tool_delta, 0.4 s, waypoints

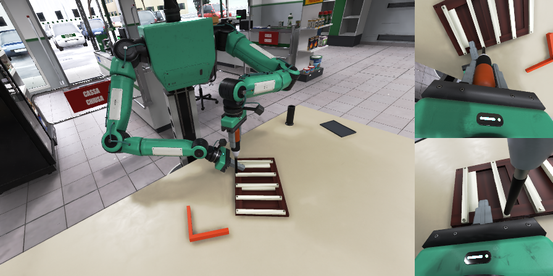R 88 622 682, 84 53 -10, -11 -1 -99, 0. L 61 451 644, 1 100 -1, -56 0 -83, 35. Base. Camera 643, -6 55 83, 99 11 0

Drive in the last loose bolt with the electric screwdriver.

R477501506500494500500 L500500506500500500491 B500500500
